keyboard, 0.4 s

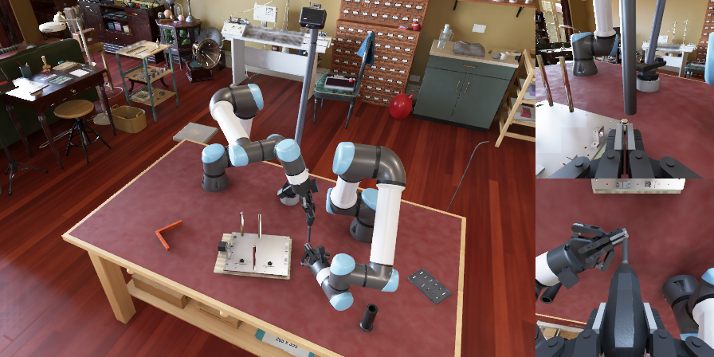R 179 920 1014, 36 93 -4, 9 1 100, 32. L 189 1127 993, -32 12 94, 95 0 32, 2. Camera 1252, 1 61 79, 100 -2 0

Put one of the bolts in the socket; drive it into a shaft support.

R> a3 s2 x10 L> a2 s1 q1 x1
